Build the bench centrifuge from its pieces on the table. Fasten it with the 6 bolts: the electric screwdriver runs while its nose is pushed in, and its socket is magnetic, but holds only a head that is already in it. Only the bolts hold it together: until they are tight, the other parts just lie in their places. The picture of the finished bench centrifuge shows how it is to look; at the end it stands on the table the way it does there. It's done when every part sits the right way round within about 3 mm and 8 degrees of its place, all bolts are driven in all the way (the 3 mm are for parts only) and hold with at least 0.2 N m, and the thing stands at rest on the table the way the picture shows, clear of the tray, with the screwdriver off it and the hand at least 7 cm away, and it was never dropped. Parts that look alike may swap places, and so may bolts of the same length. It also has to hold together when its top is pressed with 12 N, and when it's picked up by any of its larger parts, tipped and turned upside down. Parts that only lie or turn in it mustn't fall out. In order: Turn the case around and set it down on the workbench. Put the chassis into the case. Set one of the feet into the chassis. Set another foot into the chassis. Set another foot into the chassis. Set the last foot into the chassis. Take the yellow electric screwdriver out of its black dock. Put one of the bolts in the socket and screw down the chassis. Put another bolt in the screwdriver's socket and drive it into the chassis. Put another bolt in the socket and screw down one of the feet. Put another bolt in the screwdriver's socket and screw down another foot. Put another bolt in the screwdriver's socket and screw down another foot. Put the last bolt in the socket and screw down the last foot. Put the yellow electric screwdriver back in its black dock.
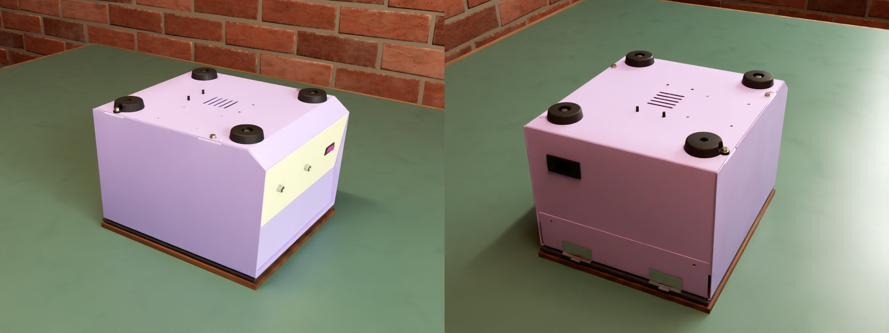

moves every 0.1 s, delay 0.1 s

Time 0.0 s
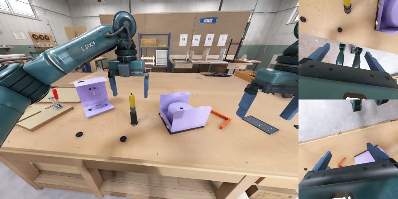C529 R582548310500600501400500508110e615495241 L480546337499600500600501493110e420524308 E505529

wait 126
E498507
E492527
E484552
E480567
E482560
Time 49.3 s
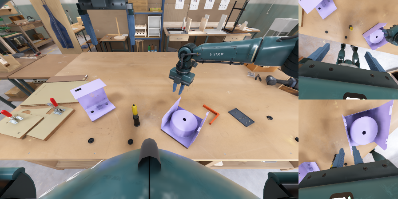C546 R537596355499600500577500437026e590523304 L470529337500600500600500502110e416507299 E500546

hold
hold
hold
hold
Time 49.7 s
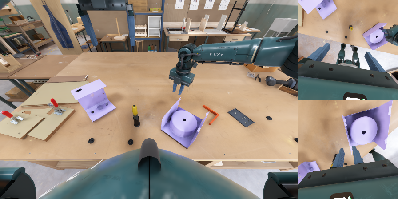C546 R537597355499600499577500437026e590523304 L470530337500600500600500502110e416507300 E500546

hold
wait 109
L499502501500500497496
L498507502501501491500e482505494
L495515503501502483492e467508488
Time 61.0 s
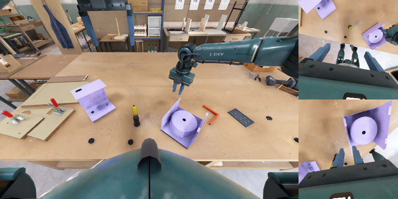C546 R537597355499600499577500437026e590523304 L470530337503600500600497502106e415508299 E500546

L493521504502503476500e456518484
L492524505502503472493
L492524506503502470500
L492523506503500470493
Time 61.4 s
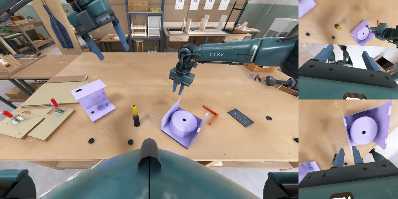C546 R537597355499600499577500437026e590523304 L468540339537593503593463497091e398516294 E500546

L492522505504497471500e461540472
L491522506504495471493
L489521507504493471500
L488522508504491472493
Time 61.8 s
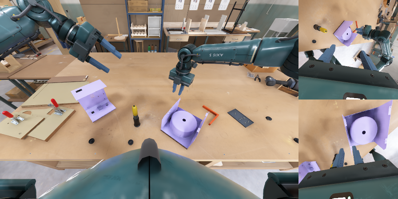C546 R537598355499600499577501437026e590523304 L465550342573568511569427498077e382534283 E500546

L488522508505489473500
L487522508505487474492
L485522508504484475500
L485520508504484479493
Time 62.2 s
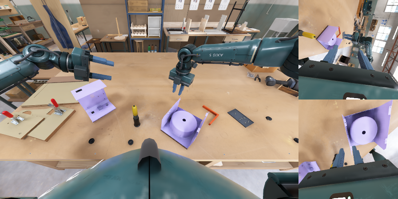C546 R537598355499600499577500437026e590523304 L460560345590534529535406500062e373547267 E500546

L489515507503487486500
L492511506502491491500
L494509504501492493500
L494510504501492492500
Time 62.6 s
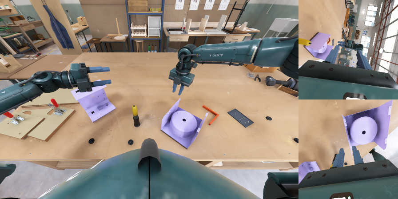C546 R537598355499600499577500437026e590523304 L455566348588515545516401501055e370553258 E500546

L493510504501491492493
L490513506501487491500
L489514507502485490500
L486517507502483489493
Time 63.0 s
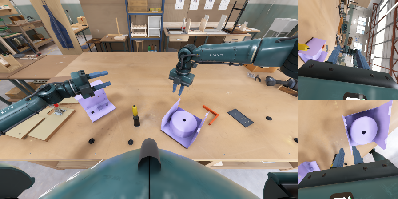C546 R537598355499600499577500437026e590523304 L452570350580503559503400501048e372566252 E500546

L482520509501478488500
L480523509501474488494
L479526509500472490500
L479526508499472492496e528536481
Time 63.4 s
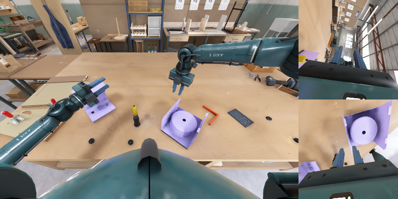C546 R537598355499600499577500437026e590523304 L445579354556490582487401497035e381586241 E500546

L478525508499471493500e519522491
L478524508499471495500e508509502
L478524507498471497500e503502511
L477527507496470499500e505503518
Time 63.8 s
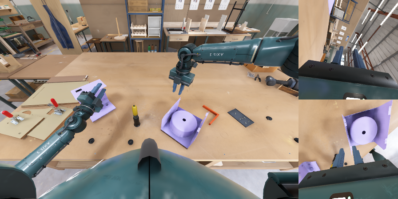C546 R537597355499600499577500437026e590523304 L435589357517488598481402491031e389596236 E500546

L477526506495470500500e509506523
L477525506495471502503e512507527
L477524506494470503500e517509529
L477523506493470504496e518505534
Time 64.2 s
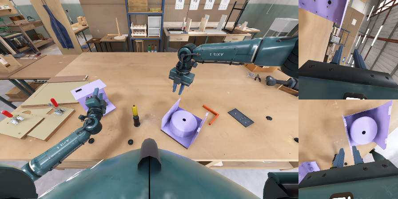C546 R537597355499600499577500437026e590523304 L425600360474494596486401490034e392598245 E500546

L478522505492471505500e513496542
L479519504492473506500e510490545
L482514503494478505500e510491537
L487510501496484503500e510493526
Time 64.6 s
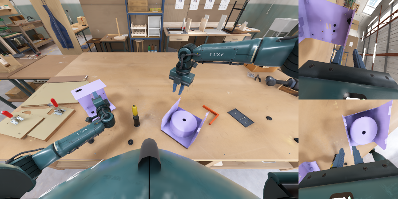C546 R537597355499600499577500437026e590523304 L415608362438499579497400497030e398597262 E500546

L494505500497492501500
hold
hold
L500500500500500500500
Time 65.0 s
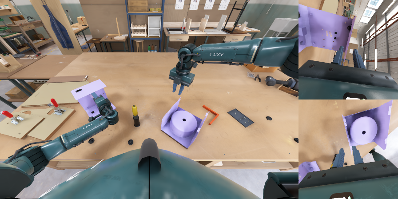C546 R537597355499600499577500437026e590523304 L413610362430501572499400500030e401596268 E500546

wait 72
L498500502
L493501508
L487501516500500500503
L482500522
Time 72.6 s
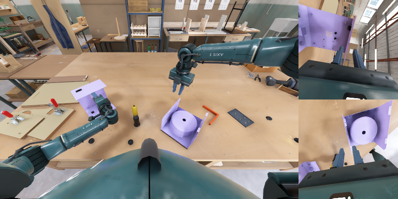C546 R537597355499600499577500437026e590523304 L412610364430500572499400500030e401596269 E500546

L478499526501501500485
L476500527
L477500525500501500481
L481500520
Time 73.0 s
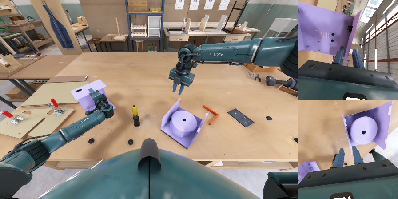C546 R537597355499600499577500437026e590523304 L403610374430499572500400499022e401593273 E500546

L485500515
L490500511
L495500507
hold
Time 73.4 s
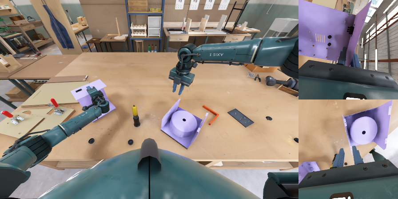C546 R537597355499600499577500437026e590523304 L396610381431500572499400499013e401591276 E500546

hold
L500499500500500500487
hold
hold
